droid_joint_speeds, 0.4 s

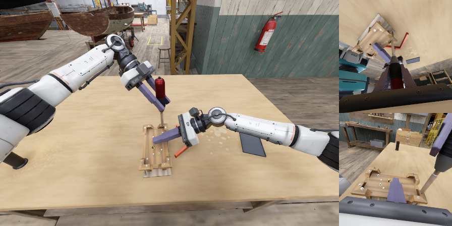R joints 64 39 -84 95 -53 39 -70, 446 42 847, -4 89 -46, 100 5 0, 0. L joints 84 15 -67 50 -61 97 99, 521 7 980, -36 -63 -69, 87 -50 0, 36. Torso joints 302. Base. Camera 152 -3 1276, 73 -2 -68, -3 -100 0

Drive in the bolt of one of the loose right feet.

[0.00, 0.00, 0.00, 0.00, 0.00, 0.00, 0.00, 1.00, 0.02, 0.00, 0.01, 0.00, 0.01, 0.01, 0.01, 1.00, 0.000, 0.000, 0.000, 0.000]
